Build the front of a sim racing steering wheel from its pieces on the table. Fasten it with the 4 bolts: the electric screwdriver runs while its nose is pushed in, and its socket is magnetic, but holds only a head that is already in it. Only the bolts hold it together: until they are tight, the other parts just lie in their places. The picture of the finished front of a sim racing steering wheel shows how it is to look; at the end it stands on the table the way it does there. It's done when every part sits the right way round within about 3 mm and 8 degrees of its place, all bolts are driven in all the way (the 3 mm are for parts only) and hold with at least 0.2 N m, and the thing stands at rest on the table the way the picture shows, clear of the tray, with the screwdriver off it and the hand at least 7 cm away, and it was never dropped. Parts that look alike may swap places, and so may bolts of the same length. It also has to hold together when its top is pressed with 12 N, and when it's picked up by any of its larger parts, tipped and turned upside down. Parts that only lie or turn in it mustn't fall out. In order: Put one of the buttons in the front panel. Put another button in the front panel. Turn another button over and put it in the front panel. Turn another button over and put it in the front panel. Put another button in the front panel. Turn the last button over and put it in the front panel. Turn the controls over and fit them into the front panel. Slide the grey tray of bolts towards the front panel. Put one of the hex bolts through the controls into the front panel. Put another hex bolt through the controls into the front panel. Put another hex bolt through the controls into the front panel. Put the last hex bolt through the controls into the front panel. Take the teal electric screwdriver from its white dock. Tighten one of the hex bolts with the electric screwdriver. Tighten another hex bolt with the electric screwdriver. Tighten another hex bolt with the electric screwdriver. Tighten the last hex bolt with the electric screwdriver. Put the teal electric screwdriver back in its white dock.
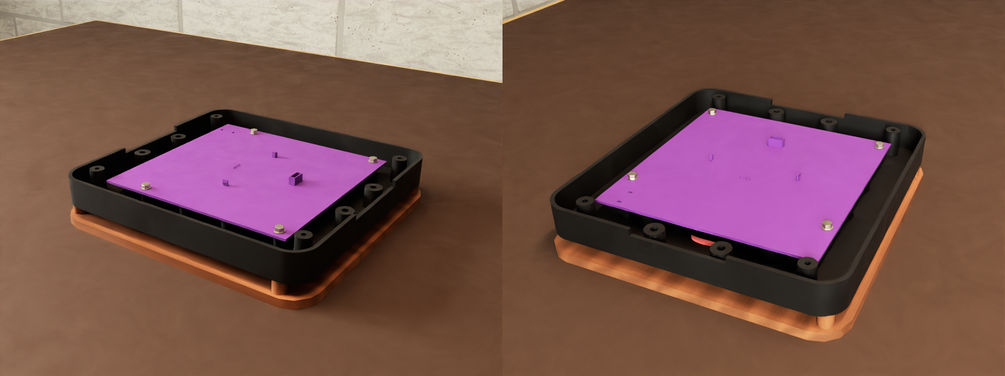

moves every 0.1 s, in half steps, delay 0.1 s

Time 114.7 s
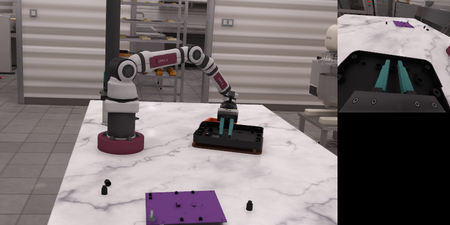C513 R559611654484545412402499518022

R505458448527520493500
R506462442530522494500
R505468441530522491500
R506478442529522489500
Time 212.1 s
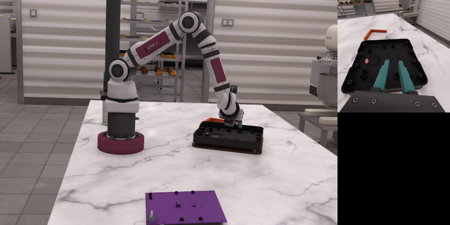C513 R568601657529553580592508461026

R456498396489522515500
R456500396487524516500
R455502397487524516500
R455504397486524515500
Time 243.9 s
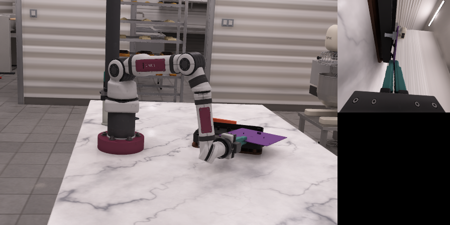C513 R573608633559505581503400504003

R500514500
hold
hold
R500502500
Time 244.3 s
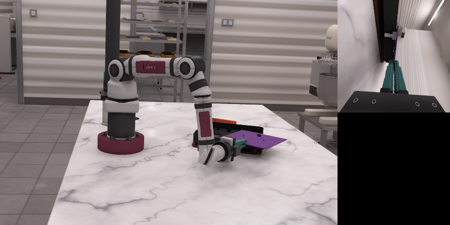C513 R573610633560504580503400503003

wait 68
R500502500498500501514
R500502500498500501512
hold
hold
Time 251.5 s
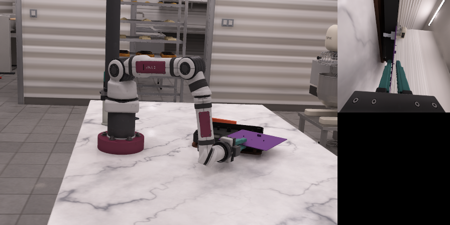C513 R573611633560505580503400504017

hold
R494498492
R487498482
R479500473
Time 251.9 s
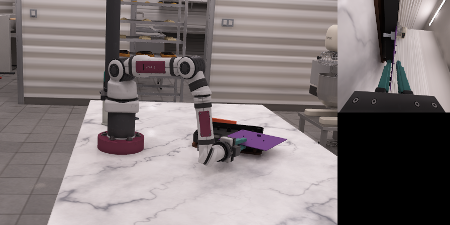C513 R573610632560505580503400504015

R474500467
R481484477496498505500
R497460495491498509507
R510440510486496515500
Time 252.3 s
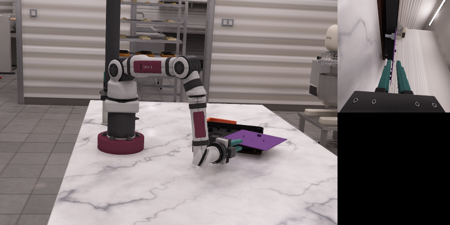C513 R568609627559507580505400505015

R514428517481494521500
R519434521477494526500
R520452525475494527500
R521474527475494527500
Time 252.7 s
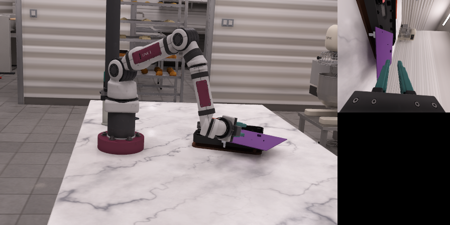C513 R571596630555526579519404519022

R521488527474494528500
R521496527472494527500
R522498528472494527500
R521500529472494527500
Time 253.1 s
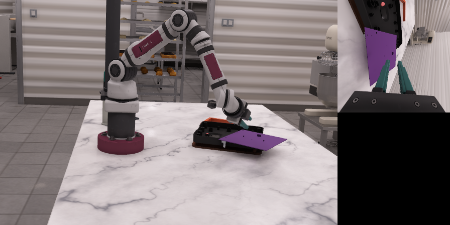C513 R575593635544551574536415538022

R521502529472494527500
R520502528471496525500
R520500528471496525500
R521500529471496525500
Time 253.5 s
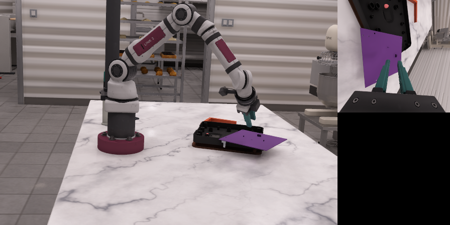C513 R580593641528573563549433555022

R521502529471496525500
R521502529471496525500
R521504529470496524500
R520508532470494524500
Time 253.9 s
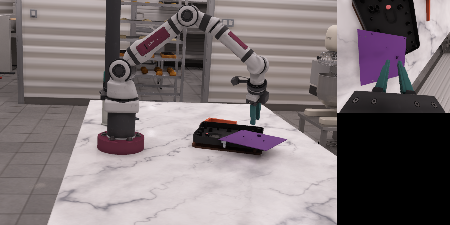C513 R584593647511588546558456569022

R520514535470494524500
R519522533470496524500
R518532529472496522500
R516536523475496517500
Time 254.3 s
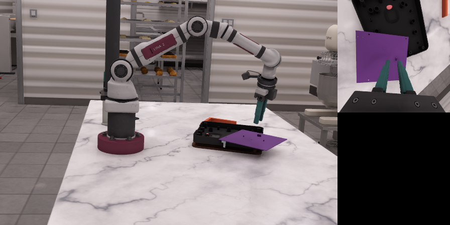C513 R588596654493596526560483578022

R513536518481496511500
R508530511489498505500
R505524507
R504514502500500500500
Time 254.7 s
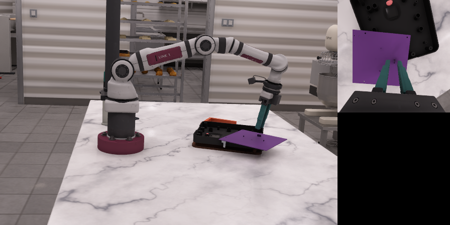C513 R591603658483598512559501580022

hold
hold
R500500500
hold
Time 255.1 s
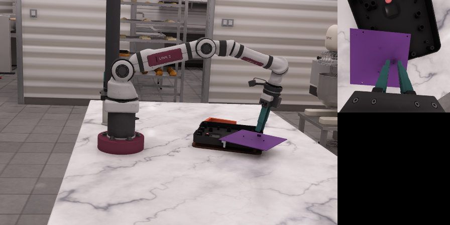C513 R591605658483598511559501580022

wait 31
R500506500
R500514500
R500520500
R500522500
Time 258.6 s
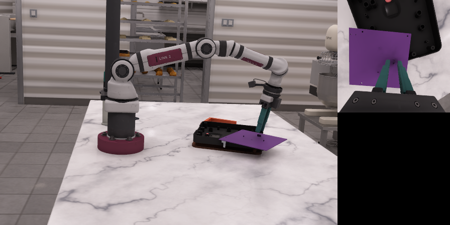C513 R591606658483598512559501581022

R500518500
R500514500
R500508500500500500479
hold
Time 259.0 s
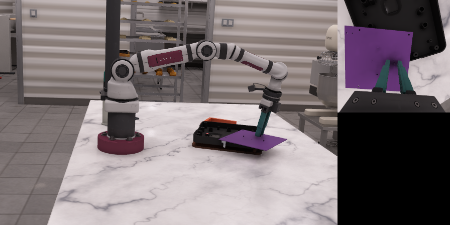C513 R591610658483598512559501580022

hold
hold
hold
hold
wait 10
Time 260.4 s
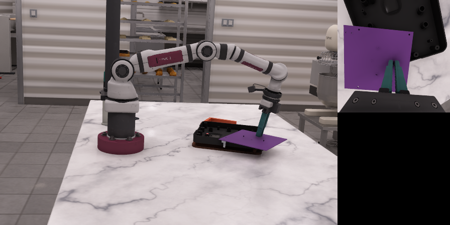C513 R591610658483598512559501581006

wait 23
R500496500
R498486501
R497472502500502500500
R493458505500508500500
R491448509500518500500
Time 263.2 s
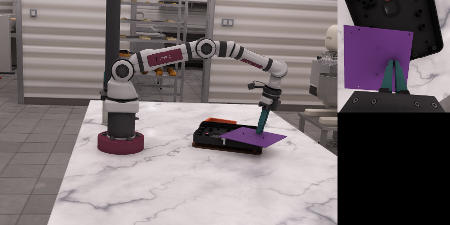C513 R591607659483598512560501580006

R491442511500526500500
R488444514501532502500
R486460515500536503500
R487478516500536503500
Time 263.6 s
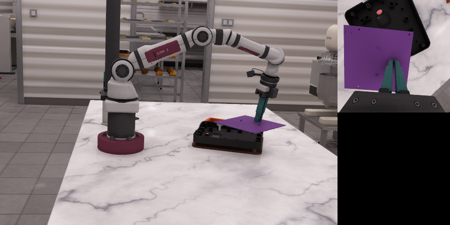C513 R589595661486598515575500566006

R485490518500536500500
R485494518500536500500
R484496516500538500500
R484498516501538502500
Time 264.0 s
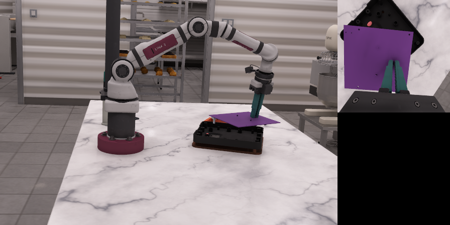C513 R586593665491598518590500544006

R483500517501536502500
R484500516498536501500
R484498516498536501500
R484502516500538500500
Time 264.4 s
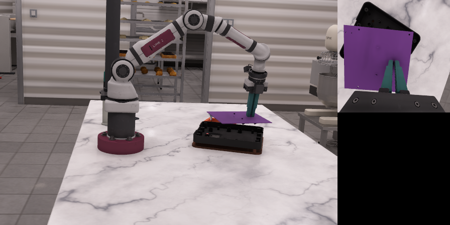C513 R583594668496598520598500518006

R486510515500538500500
R484520516501536502500
R485532513501534502500
R488544511500532500500
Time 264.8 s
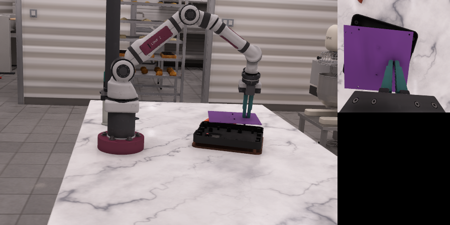C513 R580597672502598521600500491006

R491548509500522500500
R493544505500512500500
R497530502
R498516501
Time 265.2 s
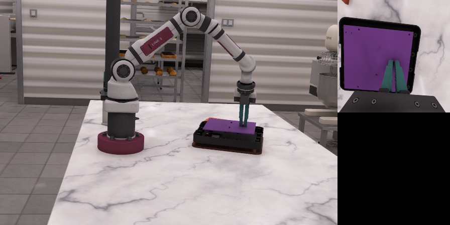C513 R578606673505598520597500476006

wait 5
R500500500
hold
hold
hold
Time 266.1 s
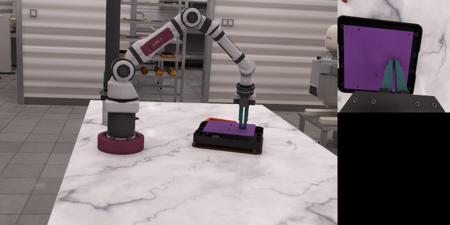C513 R578608673505598520597500477006

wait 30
R500502500501500502500
R501512502
R501518502501500502500
R501516502
R500512500
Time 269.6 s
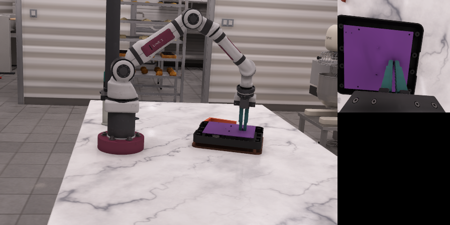C513 R578610673504598521597501477006

R500510500
R500508500
hold
hold
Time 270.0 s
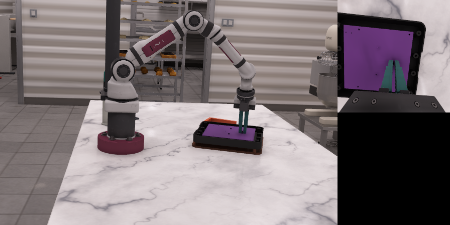C513 R578612674504598521597501477006

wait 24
R500500500
hold
hold
hold
hold
hold
hold
hold
hold
hold
hold
hold
hold
R500500500
R500502500
R500504500
hold
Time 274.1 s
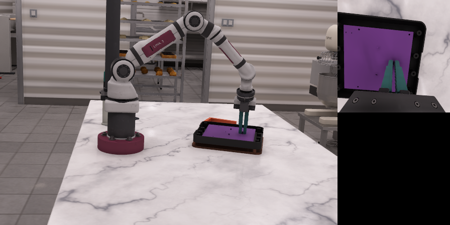C513 R578613674504598521597501477006

hold
hold
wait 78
R500500500500500500514
R500500500500500500509
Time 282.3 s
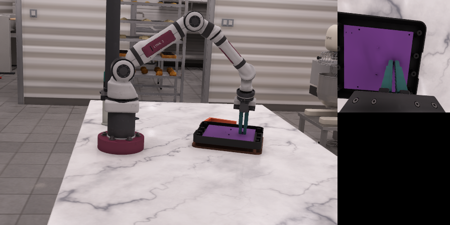C513 R578613674504598521597501477006

hold
hold
R500498500
R500486500
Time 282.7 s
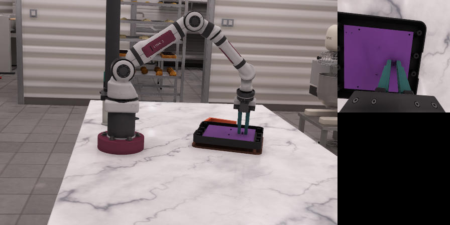C513 R578613674504598521597501477015

R495474503
R478472518501496502500
R458474534501490502500
R438474551501486502500
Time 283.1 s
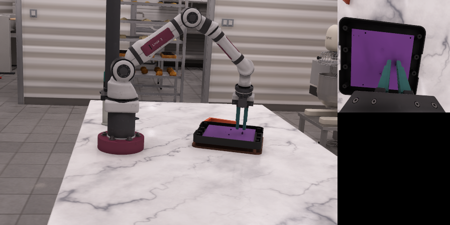C513 R575608676503598522598501479015

R423470564501482502500
R413472571504480502500
R409478572504478502500
R407488570502476503500
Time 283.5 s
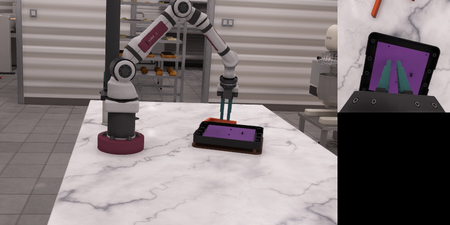C513 R560602689501597523600501491015

R405494567502474503497
R404496565505474504507
R401496565505474504500
R402498566505472504500
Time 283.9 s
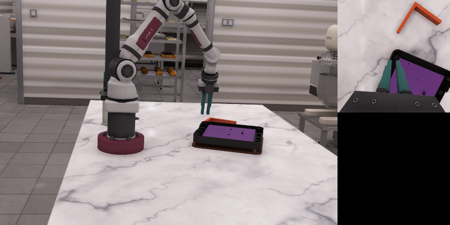C513 R540601703496597524600502509012

R404498568505470504500
R406500568505472504500
R406500568505472504500
R406500571505470504500
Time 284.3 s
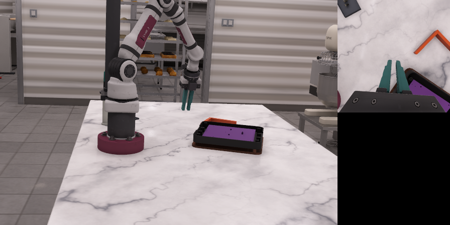C513 R521601717490596525596502529012

R406498571505470504500
R407498573505470504500
R410498573505472504500
R411502572505472504500
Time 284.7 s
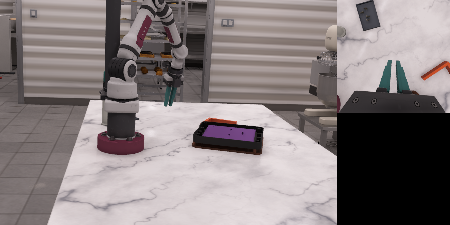C513 R502601732484596524588502548012

R409508569505474504500
R408518567505476504500
R408528564505478504500
R412538562507478503500
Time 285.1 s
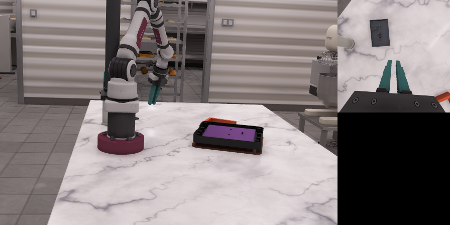C513 R483603746479595522578502563012

R418546558507480503500
R433548547504484502500
R451544535504488502500
R472534520
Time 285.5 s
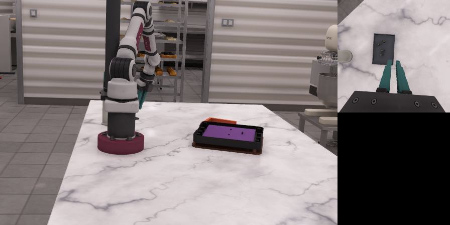C513 R468613757475595521569501573012

R491522509
hold
hold
R498500501
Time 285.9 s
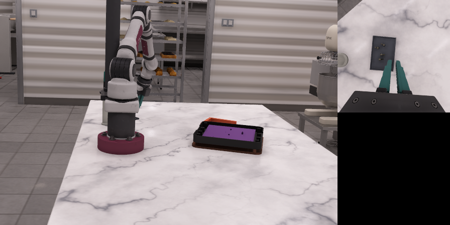C513 R466616759474594522567501574012

hold
R500500500
hold
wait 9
R500504500
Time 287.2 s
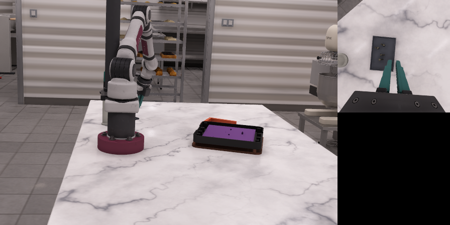C513 R466616759474594522567501574012

R500512500
R500518500
R500520500
R500516500
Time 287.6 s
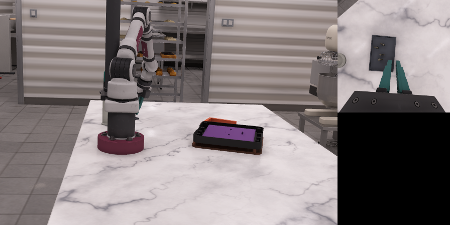C513 R466619759474594522567501574012

R500512500
R500508500500500500488
hold
hold
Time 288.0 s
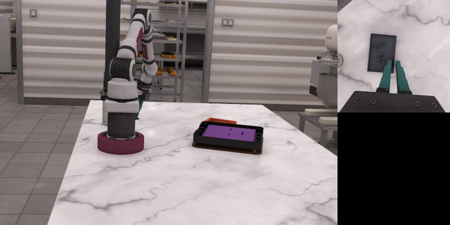C513 R466621759474594522567501574012

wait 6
R502500499
R509500496
R520500491
R531500485
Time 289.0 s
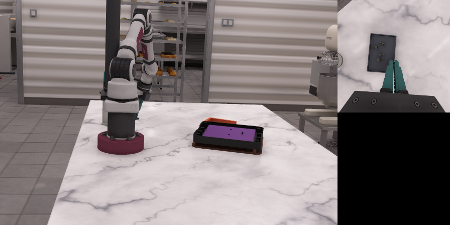C513 R466621759474594522567501574003

R539500482
R545500481
R551500479
R556500475
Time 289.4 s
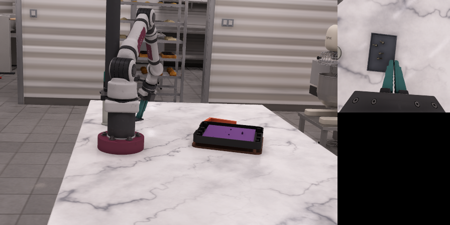C513 R472621756473594523568502574003

R555500474
R556500475
R553498475
R556498475
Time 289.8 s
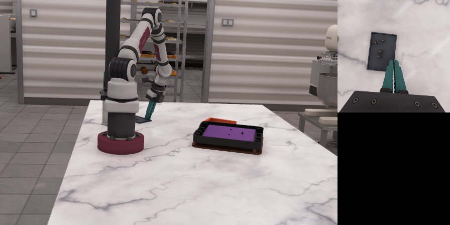C513 R483622751473594523568502573003

R556498475
R554498476
R551500479
R545500481499498498500
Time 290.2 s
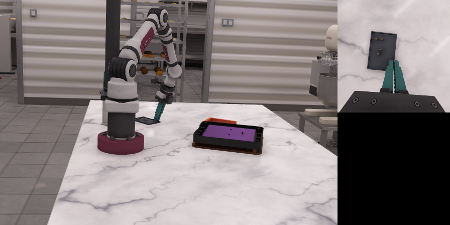C513 R493622746473594523568501573003

R539500482
R533498484
R526498489
hold
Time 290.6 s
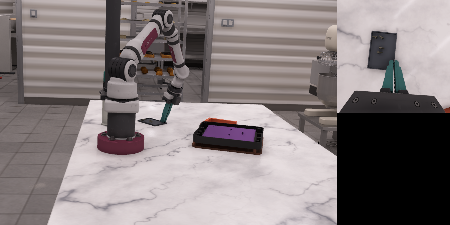C513 R500622743473594523568502573003

hold
R504498499
hold
hold
hold
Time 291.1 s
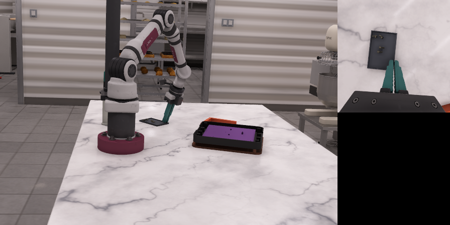C513 R502622742473594522568502574003

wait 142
R502498499500498500514
R502498499500500500509
hold
hold
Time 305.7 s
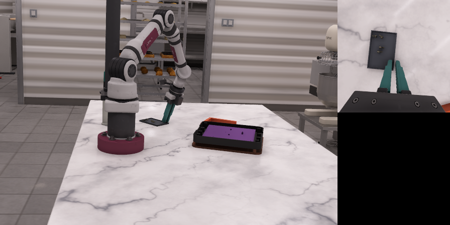C513 R502621742473594522568502574012

hold
R500492500
R500482500
R497480502501494502500
R490486502502488503505
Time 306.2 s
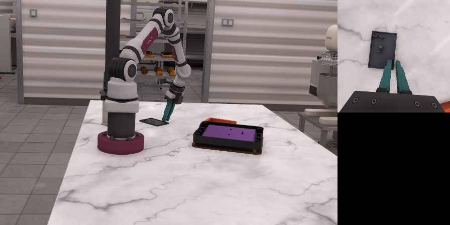C513 R502620742474594522568502574012

R482492503503478508500
R476494504502470510500
R472494505502466513500
R470494506503464515497
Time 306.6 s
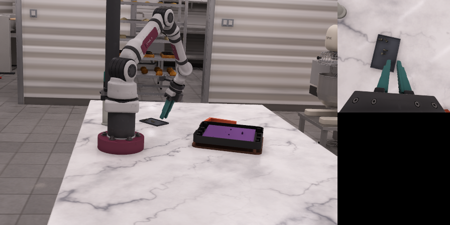C513 R499617743466592520556503583017

R470492506503464515500
R471492508505464514507
R472492505505466514500
R472492505505466514500
